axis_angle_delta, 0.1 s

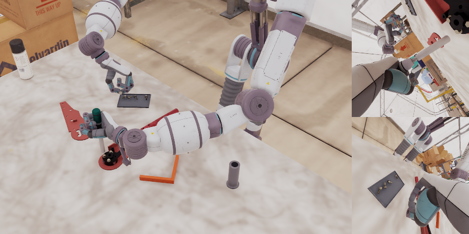R 524 -293 858, 31 24 -92, -75 66 -8, 0, tips 25 50 132, 28 69 135, 9 55 79. L 832 -150 972, 72 -69 5, 69 72 -5, 0, tips 47 -77 128, 30 -52 80, 8 -50 80. Base. Camera 1337 900 1970, -52 -54 -66, -70 71 -3

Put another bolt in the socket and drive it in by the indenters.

right position: 1.1 1.3 1.5; rotation: 0.64 -0.68 -0.35 10.1; thumb: 0.3 1.7 -1.0; index: 0.3 -1.6 -1.0; middle: 0.0 0.0 0.0
left position: -0.3 0.0 1.9; rotation: 0.60 0.79 0.12 0.3; thumb: -0.1 -0.2 -0.2; index: 0.1 -0.7 -0.6; middle: 0.0 -0.1 -0.1
base: 0.0 0.0 0.0
